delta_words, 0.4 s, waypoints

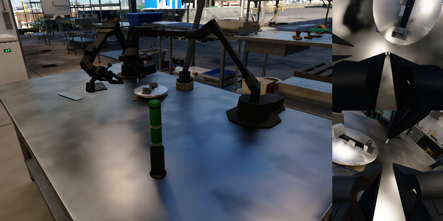R -228 328 1105, 87 37 -32, -9 -51 -86, 19. L -143 300 1096, 0 100 0, 100 0 -9, 8. Camera 438, -1 40 92, 100 3 0

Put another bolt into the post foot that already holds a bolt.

R left 12 down 12 away 16 tipnear 10 ccw 6 tipleft 10 close 4 L right 21 down 42 away 27 cw 10 close 8
